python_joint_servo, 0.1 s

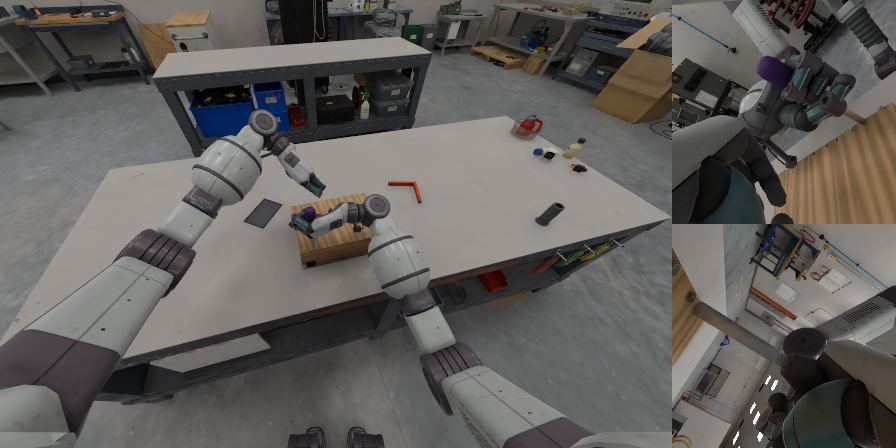R joints 38 7 -20 92 105 -78 -160, 636 136 214, 45 89 4, -89 45 11, 0, tips 48 77 128, 30 51 81, 8 50 80. L joints 70 23 -38 71 97 -99 -111, 750 68 195, 16 -43 -89, 77 62 -16, 1, tips 24 -43 133, 27 -74 135, 9 -54 93. Torso joints 507. Base. Head 0 50. Camera 173 0 713, 64 0 -77, 0 -100 0
right.servo_j([0.663, 0.127, -0.346, 1.608, 1.832, -1.360, -2.787])
right.gripper.move(0.000)
right.move_thumb(0.048, 0.077, 0.128)
right.move_index(0.030, 0.051, 0.081)
right.move_middle(0.008, 0.050, 0.080)
left.servo_j([1.224, 0.407, -0.661, 1.248, 1.694, -1.728, -1.939])
left.gripper.move(0.001)
left.move_thumb(0.024, -0.043, 0.133)
left.move_index(0.027, -0.074, 0.135)
left.move_middle(0.009, -0.054, 0.093)
torso.move(0.507)
base.move(0.000, 0.000, 0.000)
head.move(-0.001, 0.874)

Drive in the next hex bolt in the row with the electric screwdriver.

right.servo_j([0.655, 0.122, -0.340, 1.600, 1.840, -1.362, -2.813])
right.move_thumb(0.047, 0.080, 0.126)
right.move_index(0.031, 0.058, 0.073)
right.move_middle(0.008, 0.053, 0.076)
left.servo_j([1.226, 0.406, -0.661, 1.246, 1.693, -1.728, -1.939])
left.move_index(0.027, -0.073, 0.135)
